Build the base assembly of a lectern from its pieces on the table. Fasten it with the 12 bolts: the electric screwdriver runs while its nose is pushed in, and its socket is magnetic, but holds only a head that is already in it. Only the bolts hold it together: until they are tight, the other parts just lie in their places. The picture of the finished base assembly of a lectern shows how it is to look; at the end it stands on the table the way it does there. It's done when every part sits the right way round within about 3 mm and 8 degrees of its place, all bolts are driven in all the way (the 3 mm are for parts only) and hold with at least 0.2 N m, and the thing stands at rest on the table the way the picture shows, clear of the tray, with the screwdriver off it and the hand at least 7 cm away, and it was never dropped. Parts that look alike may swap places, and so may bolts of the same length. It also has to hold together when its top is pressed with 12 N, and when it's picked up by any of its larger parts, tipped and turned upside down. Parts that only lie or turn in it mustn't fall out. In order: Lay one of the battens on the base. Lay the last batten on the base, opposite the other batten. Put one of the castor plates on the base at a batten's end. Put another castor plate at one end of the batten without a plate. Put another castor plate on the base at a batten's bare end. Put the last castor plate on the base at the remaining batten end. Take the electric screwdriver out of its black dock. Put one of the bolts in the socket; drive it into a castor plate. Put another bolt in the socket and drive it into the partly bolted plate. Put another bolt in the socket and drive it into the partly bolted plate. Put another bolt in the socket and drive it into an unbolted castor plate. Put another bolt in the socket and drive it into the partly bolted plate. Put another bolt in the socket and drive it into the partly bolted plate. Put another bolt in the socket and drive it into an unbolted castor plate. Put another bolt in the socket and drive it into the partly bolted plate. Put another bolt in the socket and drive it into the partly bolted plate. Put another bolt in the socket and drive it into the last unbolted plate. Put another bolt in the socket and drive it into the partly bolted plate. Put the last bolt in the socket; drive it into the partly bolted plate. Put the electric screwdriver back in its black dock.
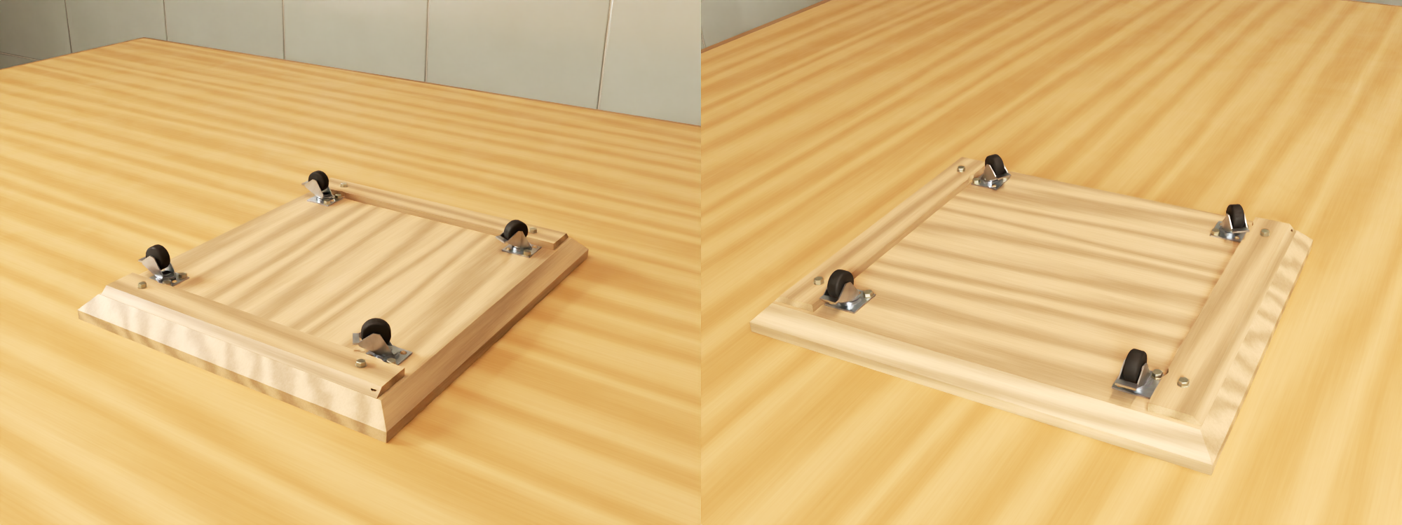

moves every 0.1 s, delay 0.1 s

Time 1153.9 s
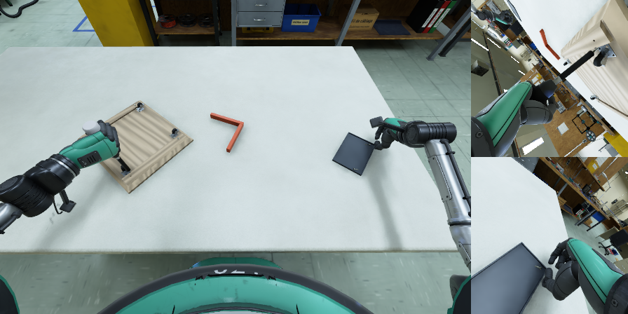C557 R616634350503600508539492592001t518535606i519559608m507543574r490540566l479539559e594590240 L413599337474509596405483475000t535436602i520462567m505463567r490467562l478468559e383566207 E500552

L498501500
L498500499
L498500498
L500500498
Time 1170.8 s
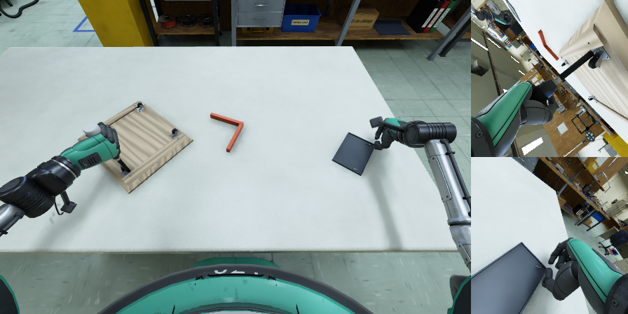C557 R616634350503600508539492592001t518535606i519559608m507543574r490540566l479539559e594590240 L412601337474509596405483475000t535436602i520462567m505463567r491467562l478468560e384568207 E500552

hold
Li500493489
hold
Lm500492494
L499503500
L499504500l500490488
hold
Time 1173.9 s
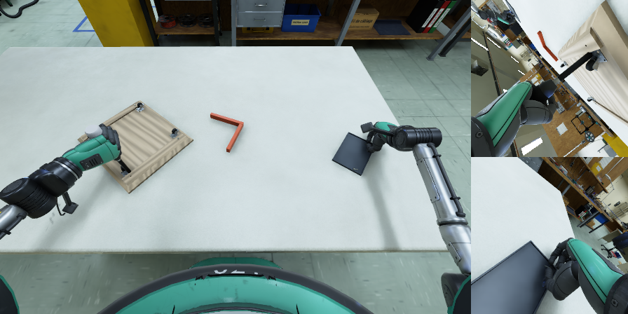C557 R612639352503600508536492593001t518535606i519559608m507543574r490540566l479539559e592591241 L412603337474509596404484475000t535436602i520462567m506463567r490467562l478468559e384568207 E500552

R500503501 Lm500492494
R500503500i499501500 L500504500
hold
R500504500499499500500 Lr499491494
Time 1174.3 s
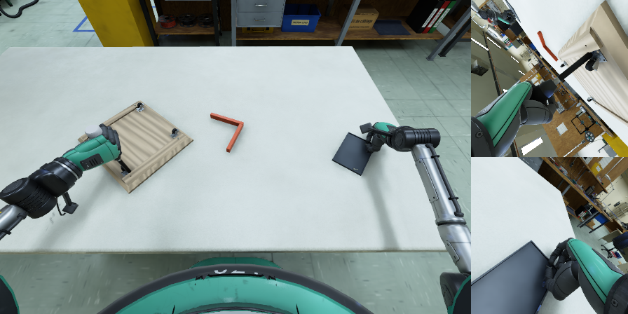C557 R612640352503600508536491593001t518535606i518559607m507543574r490540566l479539559e592592241 L412603338474509596404484475000t535436602i520462567m506463567r490467562l478468559e384569207 E500552

Ri499501501
Ri500501501 L500504499
Rt500503499i500499500m500500499r500500499l500501499
Rt501505497i501497499m500500497r500500497l500500498 Lr500491494
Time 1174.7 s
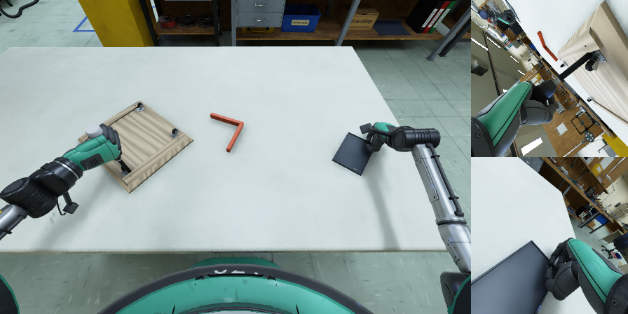C557 R613640352503600508535492593001t518535606i519558606m507543574r490540566l479539559e592591242 L412603337474509596404484475000t535436602i520462567m506463567r490467562l478468559e385569207 E500552

R500504499t501506497i501496499l501500497
Rm500500497r500500497l501500497
Ri500498500m500500497r500500497 L499504499l499490489
Rt499500501i499500501m500500497r500500497l500500498
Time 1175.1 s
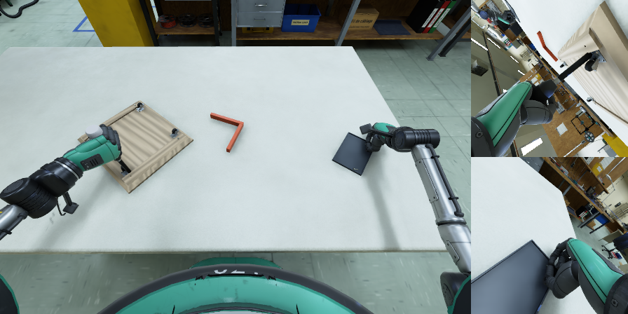C557 R613641352503600508535492593000t518540603i520555605m507543571r490540563l479539556e592591242 L412603337474509596404484475000t535436602i520462567m506463567r491467562l478468559e385569207 E500552

R499503500i499500502m500500497r500500497l500501498
Rt500501501m500500497r500501498 Lr499491494
Rt500502500i500499502r500501498l500501499 Li500493489
R500504499m500501498l500501499
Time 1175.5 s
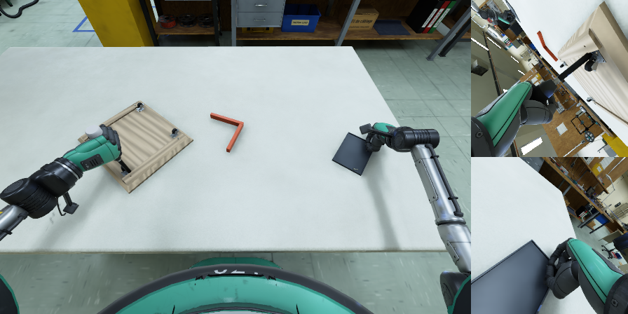C557 R613641352503600508535492593000t518540605i519554605m507543567r490541560l479540554e592591242 L412603337473509596405484475000t535436602i520462566m506464566r491467562l478468559e385569207 E500552

Rt500501500i500500502r499501498 L501504499r498491494
R499504498r499501500
R498504496i499502502m500500501r500500501l500500501 Lm500491495l500490489
R498504494t500500501m500500503r500500502l500499502 L500504499500501501500
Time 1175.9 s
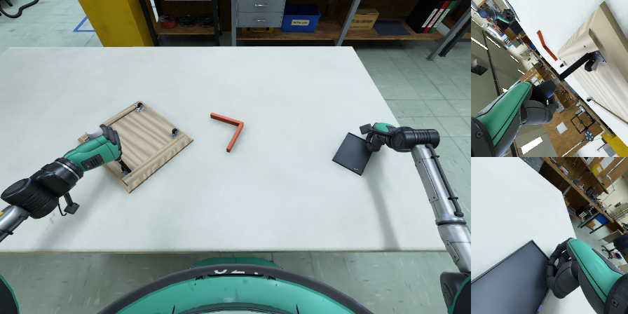C557 R612641352503600508535492593000t518540605i520553605m507544566r490542558l479541553e592592241 L412603337473509596405484475000t535436602i520462566m506463567r490467562l478468559e385569207 E500552

R498504493t500497501i499504503m499499509r500499507l501498507
R498504493i499505504l500499506
R500500502500500500500r500499505
Ri499504504l500500501
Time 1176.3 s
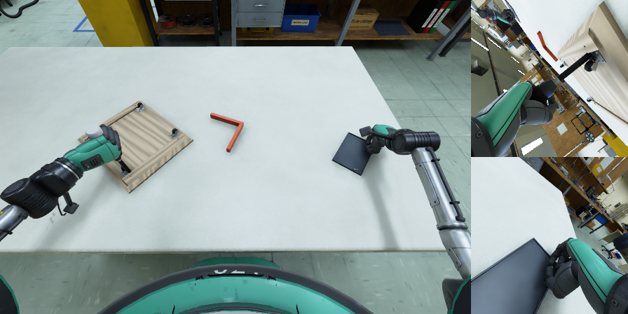C557 R612640350503600508535491593000t518538606i519556606m506543574r490540565l479539559e592592240 L412603338474509596404484475000t535436602i520462566m506463567r490467562l478468559e385569207 E500552

hold
Ri500501501 Lm499491495
hold
hold
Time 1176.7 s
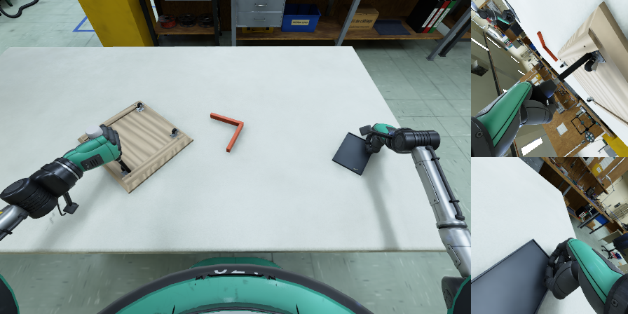C557 R612640351503600508535491593000t518537606i519558608m506543574r490540566l479539560e592592240 L412603337474509596404484475000t535436602i520462566m505463567r490467562l478468559e385569207 E500552

Ri499500500 Lr500491494
R499502496
R498502491499501500500
R498502492
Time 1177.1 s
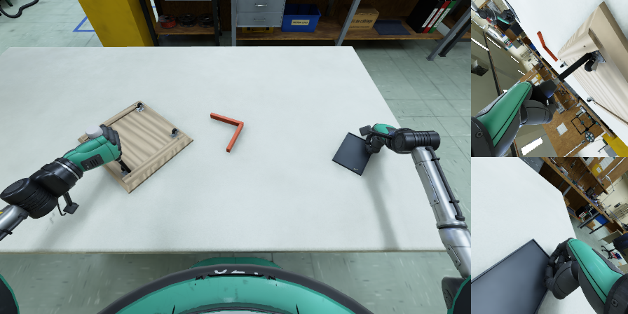C557 R612641350503600508535491593000t518537606i518558608m506543574r490540566l479539560e592592238 L412603337474509596404484476000t535436602i520462566m505463567r491467562l478468559e385569207 E500552

Ri500498500 Li501492490m500492494r499491494
R499503499t500503501i501495500
hold
Rt500503501i501495500
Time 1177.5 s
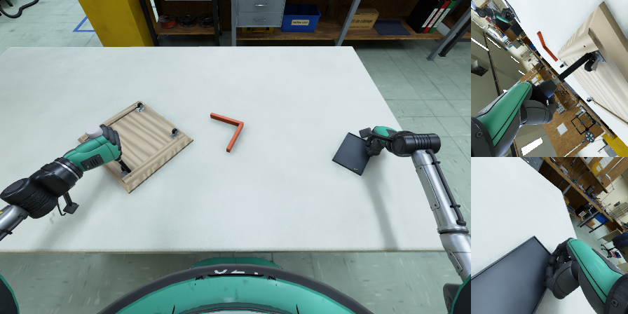C557 R611641348503600508536492593000t518539606i519555608m506543574r490540566l479539560e591592238 L412603337474509596404484476000t535436602i520462567m505463567r491467562l478468559e385569207 E500552

R500503500t500503500
R500504500t500500499i500498499m500501499
Rt500502498i500497498m500500498r500501498l500500498
Rm501500497r500500497
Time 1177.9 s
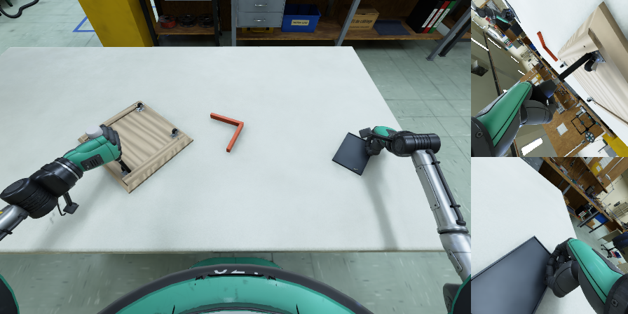C557 R611641348503600508536492593000t518540606i519553608m506543574r490540566l479539560e592592238 L412603338474509596404484476000t535436602i520462567m505463567r491467562l478468559e385569207 E500552

Rt500503499m500500497r500500497l501500497
Rm500500497r500500497 Lr498491494
Rm500500497r500500497l500501498
Rm500500497r500501498l500501498
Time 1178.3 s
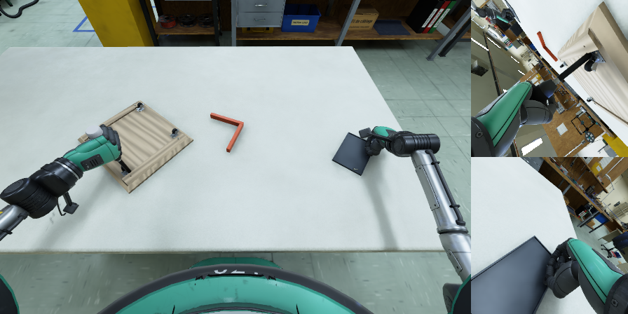C557 R611641348503600508535492593000t518540605i519553607m506543570r490540562l479539556e591592238 L412603337474509596404484476000t535436602i520462567m505463567r491467562l478468559e385569207 E500552

Rr500501498 Li500493489
hold
hold
R500501499 L500499499
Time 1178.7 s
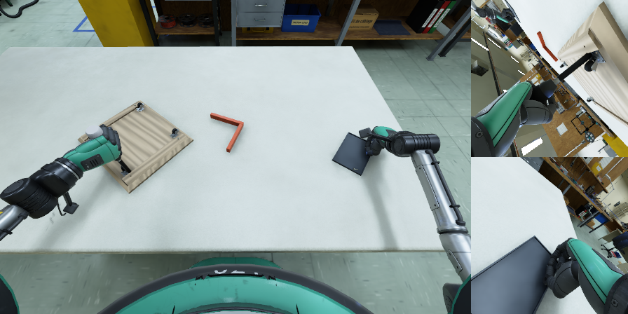C557 R611641348503600508536492593000t518540605i519553607m506544568r490541560l479540555e591592238 L412603337474509596404484476000t535436602i520462567m505463567r490467562l478468559e385569207 E500552

R501498499 L500491499
R501494499 L500488499r499491493
R500491499i501497498
R499493499t501504498i501496498m500501499r500501499l500501499 L501496498
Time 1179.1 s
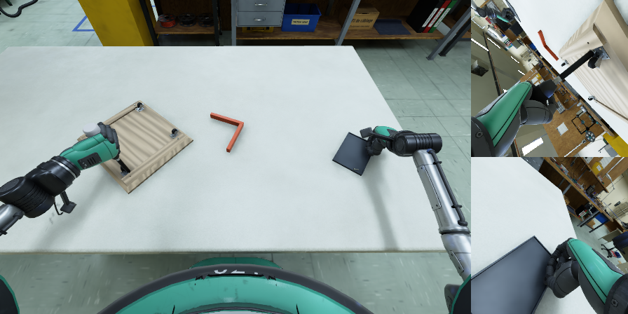C557 R611639348503600507535492593000t517540606i519553608m506544568r490541560l479540555e592592237 L412600337474509596405483475000t535436602i520462567m505463567r490467562l478468559e383566206 E500552

Ri501495498m500501498r500501498l500501498
Rt501505497i501495497m500500497
Rt501506497i501494497m500500497r500501498l500501498 L500500501
Rr500501498 Lr500491494
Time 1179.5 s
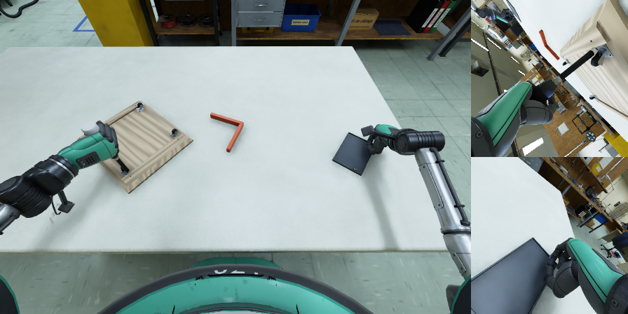C557 R611638348503600507535492593000t518540606i520553608m506544565r490542558l479541553e592592237 L412599337474508596405483475000t535436602i520462566m505463567r490467562l478468559e383566206 E500552

Rm500501498 Lm500491495
Rr499501498l500500499
L501497499
L501494500
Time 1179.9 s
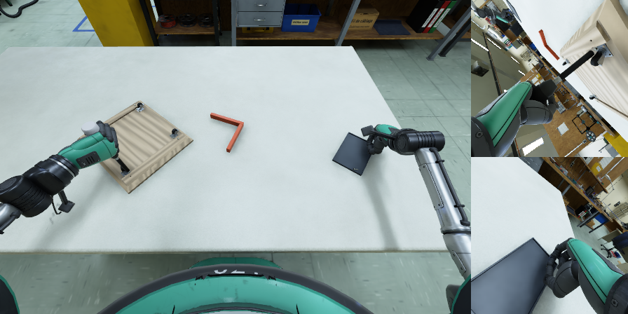C557 R611638348503600507535492593000t518540606i520552608m506545563r490543556l478542551e592592237 L412599337474508596405483475000t535436602i520462567m506463567r491467562l478468559e383566206 E500552

L500490500r499491494
L500488499
L501488499
L501489500m500492494r498491493
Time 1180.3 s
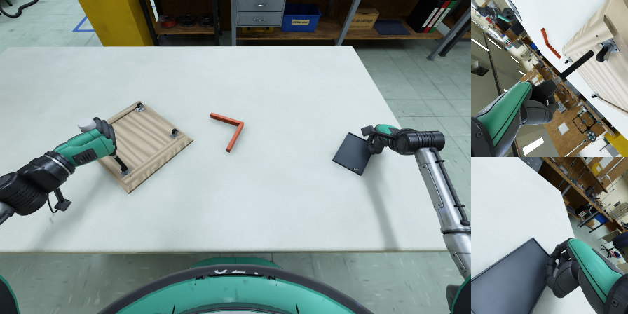C557 R611638348503600507535492593000t518540606i520552608m506545563r489543556l478542551e592592237 L412595337474509596404483476000t535436602i520462567m506463567r491467562l478468559e381563206 E500552

L501490500
L501492500
hold
hold
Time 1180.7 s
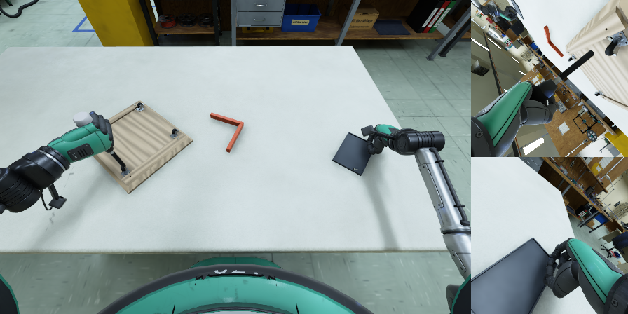C557 R611638348503600507535492593000t518540606i520552608m506545563r489543556l478542551e592592237 L413592337474509596405483476000t535436602i520462566m506463567r490467562l478468559e380560207 E500552

hold
hold
Lr499491494
hold
hold
Li500492490
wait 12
Lm499491495
hold
hold
hold
hold
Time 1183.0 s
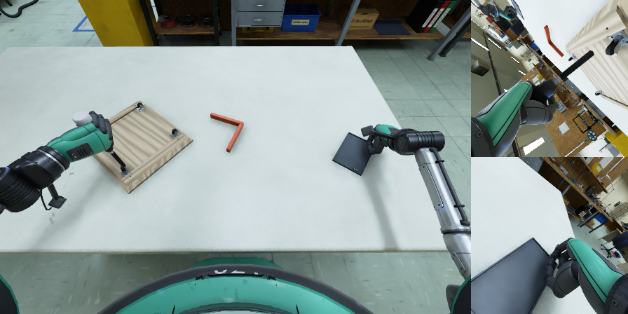C557 R611638348503600507535492593000t518540606i520552608m506545563r489543556l478542551e592592237 L413592337474508596405483476000t535436602i520462567m505463567r491467562l478468560e380561207 E500552

Lm500492494
R500498500t502506497
R501489500
R501479501500499501500 Li501493489
R499479501500491501500
R497485500500481500500e516489498
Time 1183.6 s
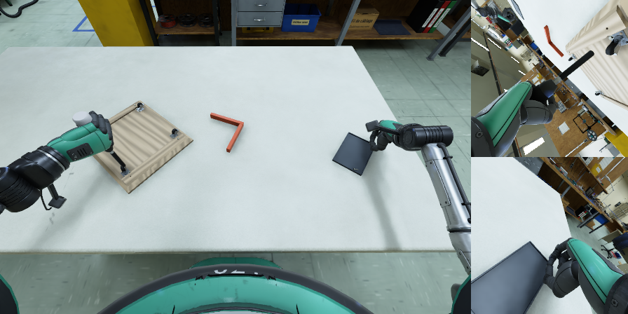C557 R611632348502600507530492595000t518540606i520552608m506545563r489543556l478542551e595590237 L413592337474508596405483476000t535436602i520462567m505463567r491467562l478468560e380561207 E500552

R495491499500476500500
R494496499500474500500
R494499499500474500500
R495499499500474501500
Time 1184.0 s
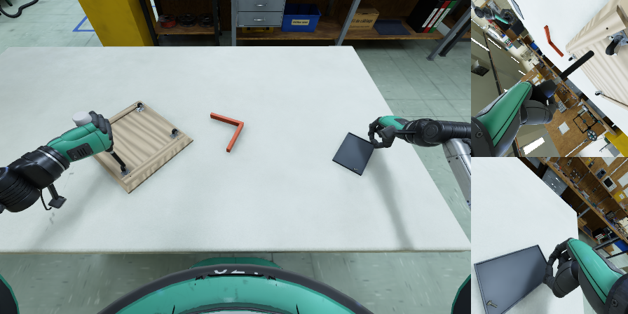C557 R608629348500600507494493600000t518540606i520552608m506545563r489543556l478542551e602584237 L413592337474508596405483476000t535436602i520462567m505463567r491467562l478468560e380561207 E500552

R495500499500474501500 Lr499491493
R495500499500474501500 Ll500490488
R494501499500474501500
R494501500500474500500
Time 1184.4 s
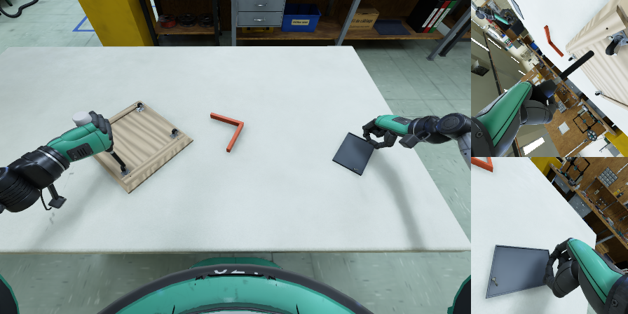C557 R606630347497600506456493590000t518540606i520552608m506545563r489543556l478542551e606580242 L413592337474508596405483475000t535436602i520462566m505463567r491467562l478468559e380561207 E500552

R494501500500475500500
R494500500500475500500
R494500499500474501500 Li500492490
R494499499500474501500
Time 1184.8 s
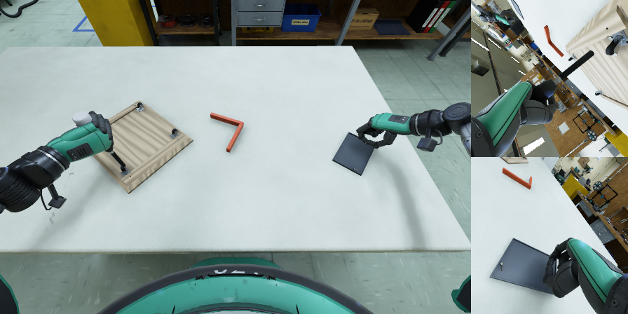C557 R603630347494600505426493567000t519540606i520552608m506545563r489543556l478542551e605578251 L413592337474508596405483475000t535436602i520462567m505463567r491467562l478468559e380561207 E500552

R494500499500474500500
R494501499500474500500
R494502500500475500500
R494502500500475500500
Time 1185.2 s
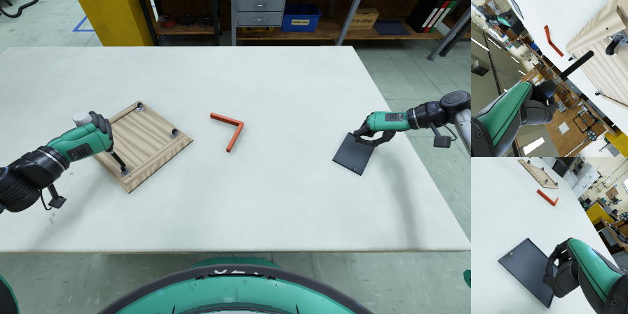C557 R600630347493600502406492534000t519540606i520552608m506545563r489543556l478542551e602574264 L413592337474508596405483475000t535436602i520462567m505463567r491467562l478468559e380561207 E500552

R494505499500474499500
R494507499500475499500
R495510499500483500500
R497513500500492500500
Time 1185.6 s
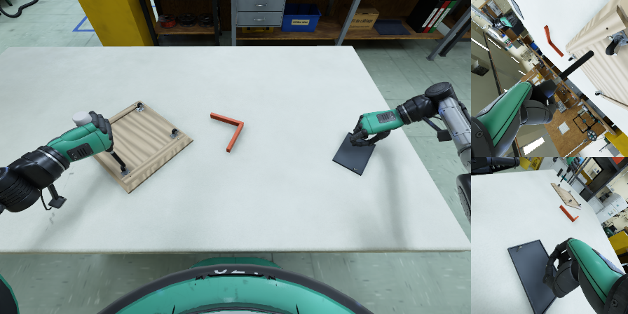C557 R598634346492600500400492501000t519540606i520552608m506545563r489543556l478542551e595568277 L413592337474508596405483475000t535436602i520462567m505463567r491467562l478468559e380561207 E500552

R499513499 L501499499
R501511498
R502508497
R502505496
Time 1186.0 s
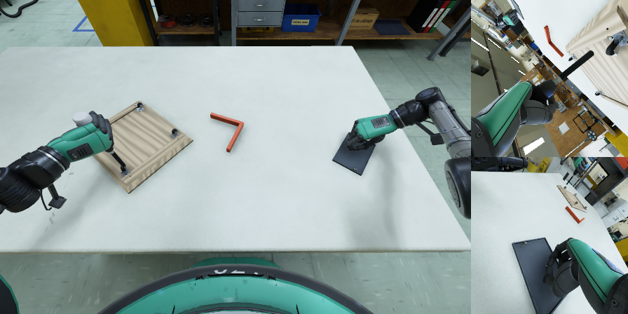C557 R598638346492600500400492499000t519540606i520552608m506545563r489543556l478542551e593566280 L413592337474508596405483475000t535436602i520462567m505463567r491467562l478468559e380561207 E500552

R501504497 Lr499491494
R501503498 Ll499490489
R500501499i500495497 L500499500
hold
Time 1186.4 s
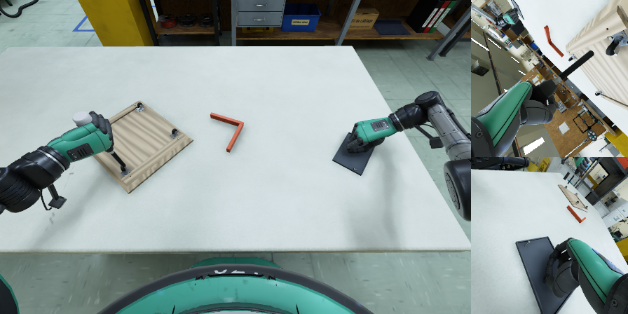C557 R598640345493600500400493499000t519540606i519552608m506545563r489543556l478542551e593567279 L413592337474508596405483476000t535436602i520462567m505463567r491467562l478468560e380561207 E500552

hold
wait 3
Rt500503498i500497498
Rt500501500i500499500 Li500493489
Rt500499500i500501500
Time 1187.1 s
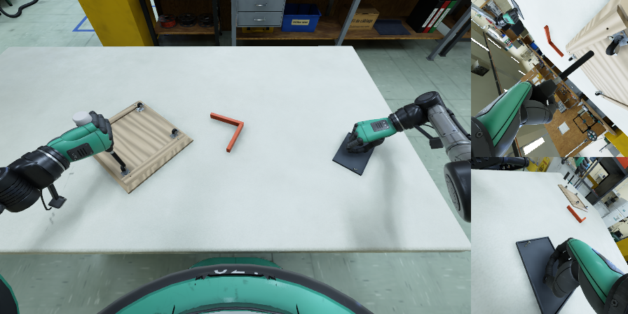C557 R598640345493600500400493499000t519540606i519552608m506545563r489543556l478542551e593567279 L413592337474508596405483476000t535436602i520462567m505463567r491467562l478468560e380561207 E500552

Rt500498500i500502500
Rt500497500i500503500
Rt500496500i499505500m500499503r500498502l500499502 Ll500490488
Rt499498500m500499506r500499503l501498503
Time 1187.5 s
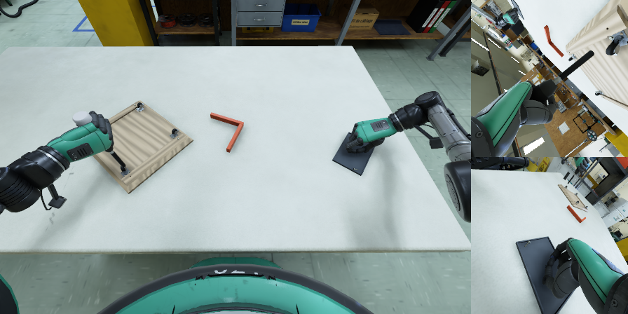C557 R598640345493600500400493499000t518537606i519556608m506545563r490543556l478542551e593567279 L413592337474508596405483476000t535436602i520462567m505463567r491467562l478468559e380561207 E500552

Rt499499500r500498507l501498506
Rt499499500i500501500m500498505r500500505
R500498499m500498504r500500502
R500495499t500498500i500501500m500499504r500500502l500500502
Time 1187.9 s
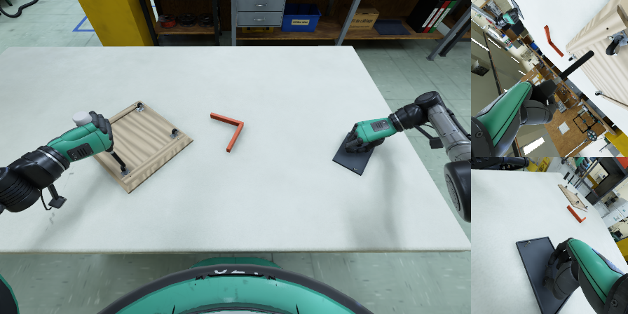C557 R598640345493600500400493499000t518536606i518558608m506542570r490542562l479540557e593568278 L413592337474508596405483476000t535436602i520462567m505463567r491467562l478468559e380561207 E500552

R501491499l500500502
R501489499r500500502
R501487500m500501501r500500502
R501489500m500501501l500500501
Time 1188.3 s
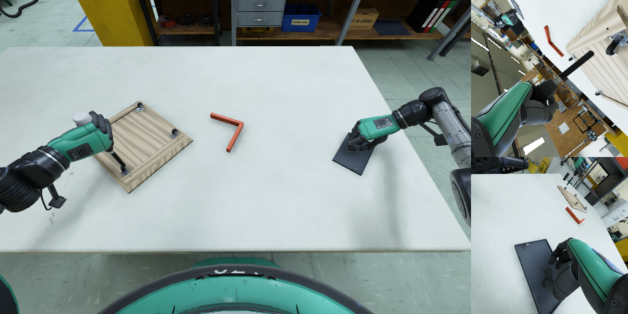C557 R599635344493600500400493499001t518534606i518559608m506542573r490541565l478539559e596568276 L413592337474508596405483476000t535436602i520462567m505463567r491467562l478468559e380561207 E500552

R500494499m500501501r500499501
Rm500501501
Rr500499501
hold
hold
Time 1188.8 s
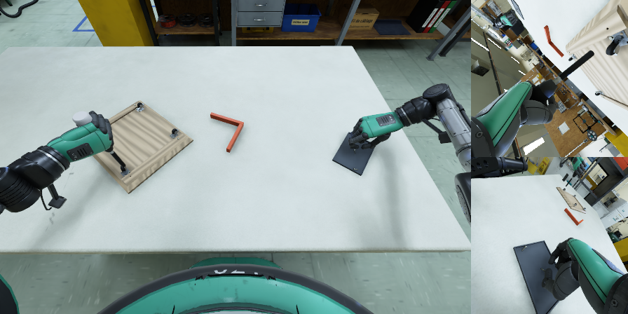C557 R599634344493600500400493499002t518534606i518559608m506544574r490540566l478539560e596569275 L413592337474508596405483476000t535436602i520462567m505463567r491467562l478468559e380561207 E500552

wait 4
R500500500500501500500 Lm500491495
R500500500500506500500
R501500499500512500500
R501500498500519500500
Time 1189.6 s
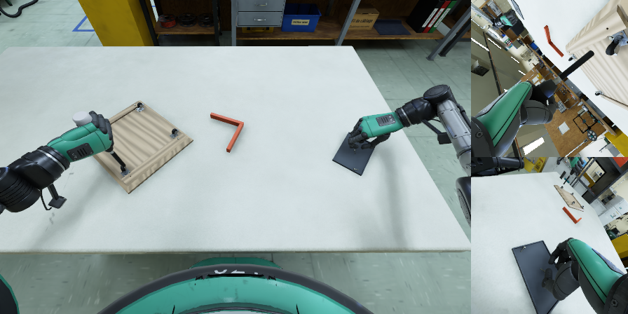C557 R599634344493600500401493508002t518534606i518559608m506544574r490540566l478539560e598571271 L413592337474509596405483476000t535436602i520462567m506463567r491467562l478468559e380561207 E500552

R501499498500524500500
R501499498500526500500
R500499499500526501500
R500500499501526501500
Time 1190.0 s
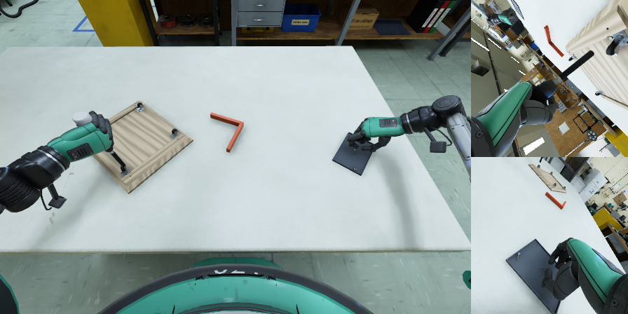C557 R599634344493600502410493544002t518534606i518559608m506544574r490540566l478539560e602577257 L413592337474508596405483476000t535436602i520462567m506463567r491467562l478468559e380561207 E500552

R500500499501527500500
R500500498500527500500
R500500498500526500500e505504471 Lm500492494
R500500498500526500500
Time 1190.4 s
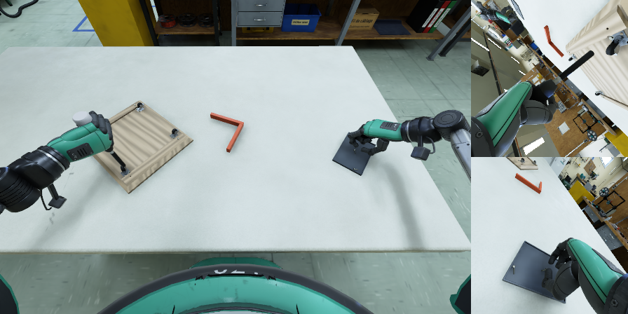C557 R599634344495600505434493575002t518534606i518559608m506544574r490540566l478539560e605581243 L413592337474508596405483476000t535436602i520462567m506463567r491467562l478468559e380561207 E500552

R500500499500526500500
R500500499500526500500 Lr499492493
R499501499500526500500
R499500499500527500500
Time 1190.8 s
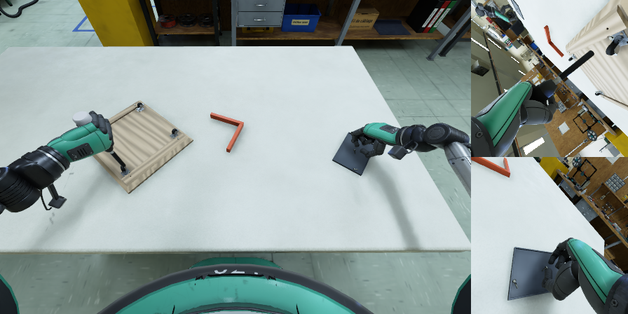C557 R599634343498600506468493594002t518534606i518559608m506544574r490540566l478539560e604582235 L413592337474508596405483476000t535436602i520462566m506463567r491467562l478468559e380561207 E500552

R499500498500527500500
R500500498500526500500
R500500499500526500500 Lr499491494
R500500499500527500500
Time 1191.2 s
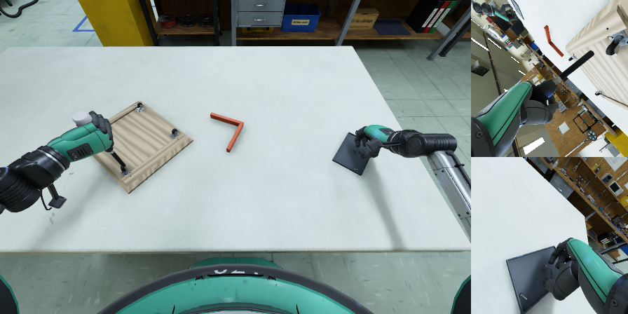C557 R599634343500600508507493599002t518534606i518559608m506544574r490540566l478539560e598588231 L413592337474508596405483475000t535436602i520462566m506463567r491467562l478468559e380561207 E500552

R500500499500527500500e469521501
R500500499500527499500
R499501499499526499500 Li501492490
R499501499499526500500 Ll499490489
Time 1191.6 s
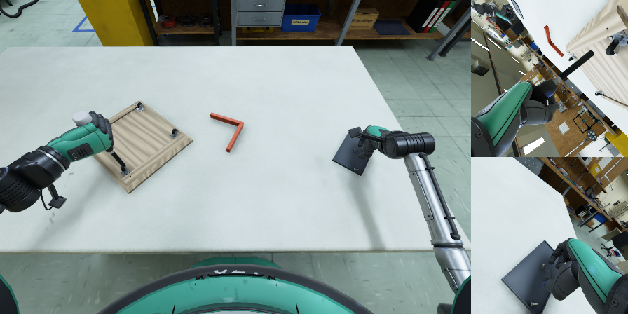C557 R599634342503600508545492589002t518534606i518559608m506544574r490540566l478539560e585596232 L413592337474508596405483475000t535436602i520462566m506463567r491467562l478468559e380561207 E500552

R499501499499527500500
R499501500499527500500 Lm499491495
R499501500499526500500
R499500500499526499500
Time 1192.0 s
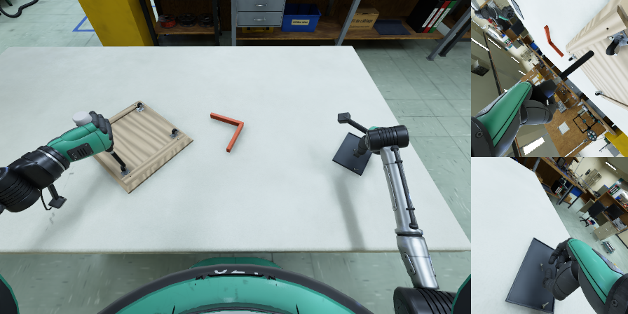C557 R599634342505600506576492564002t518534606i518559608m506544574r490540566l478539560e574600238 L413592337474508596405483475000t535436602i520462567m505463567r491467562l478468559e380561207 E500552

R499500499499526499500e482501522
R498501499499526500500e493497523 Li500492490
R498501500499525501500e497495523
R500500500499521500500e500495520
